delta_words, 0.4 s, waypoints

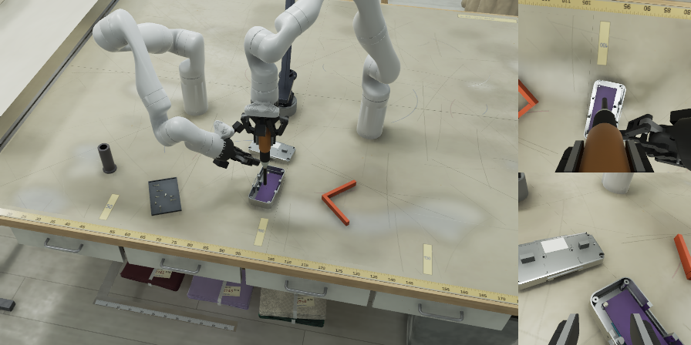R -43 1226 1242, 69 66 31, 58 -23 -78, 45. L 6 1050 1149, 0 100 0, -99 0 12, 36. Camera 1328, -1 72 69, 100 1 0

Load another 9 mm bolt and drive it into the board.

R right 29 down 1 away 28 tipnear 21 ccw 9 tipleft 19 open 1 L right 12 down 30 near 21 tipaway 0 close 36
